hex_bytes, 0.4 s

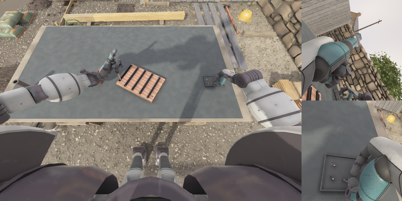R 487 703 430, -19 98 -2, 34 8 94, 0, tips 24 44 133, 27 73 135, 9 55 92. L -164 519 428, 89 -29 -36, -35 9 -93, 0, tips 86 -117 98, 32 -47 84, 7 -42 72. Base. Head 0 68. Camera 726, 0 93 38, 100 0 0

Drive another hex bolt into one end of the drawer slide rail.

800800800800800800FFF80080080080080080080080080084D7CA80689B7EF82BFFF800800800800800800800800800800800800800800
